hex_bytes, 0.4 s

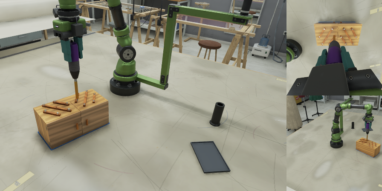R -225 279 719, 1 100 -2, -59 -1 -80, 37. Camera 1348, 3 51 86, 100 -6 0

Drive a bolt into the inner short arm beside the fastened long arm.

784803804800800800B6E
